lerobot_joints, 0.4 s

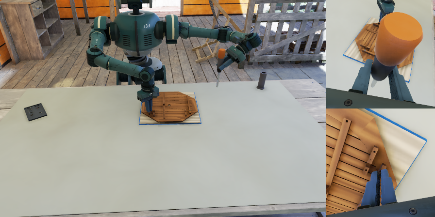R joints 83 0 -97 68 -94 81 -147, 480 60 42, 0 0 -100, 59 -81 0, 5. L joints 35 82 -21 77 -45 98 -80, 406 442 247, 13 -79 -60, -99 -17 1, 29. Torso joints 325. Base. Camera 1610 95 793, -83 3 -55, 5 100 -1
{"right_j1.pos": 82.7, "right_j2.pos": 0.1, "right_j3.pos": -96.9, "right_j4.pos": 68.5, "right_j5.pos": -94.1, "right_j6.pos": 81.1, "right_j7.pos": -147.1, "right_grip.pos": 4, "left_j1.pos": 34.9, "left_j2.pos": 82.4, "left_j3.pos": -21.1, "left_j4.pos": 77.3, "left_j5.pos": -45.4, "left_j6.pos": 97.9, "left_j7.pos": -80.1, "left_grip.pos": 27, "t1.pos": 324.8, "forward.pos": 0.0, "left.pos": 0.0, "turn_left.pos": 0.0}

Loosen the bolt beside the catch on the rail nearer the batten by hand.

{"right_j1.pos": 82.7, "right_j2.pos": 0.1, "right_j3.pos": -96.9, "right_j4.pos": 68.6, "right_j5.pos": -94.4, "right_j6.pos": 81.0, "right_j7.pos": -146.6, "right_grip.pos": 18, "left_j1.pos": 34.9, "left_j2.pos": 82.5, "left_j3.pos": -21.0, "left_j4.pos": 77.3, "left_j5.pos": -45.3, "left_j6.pos": 97.9, "left_j7.pos": -80.1, "left_grip.pos": 0, "t1.pos": 324.9, "forward.pos": 0.0, "left.pos": 0.0, "turn_left.pos": 0.0}
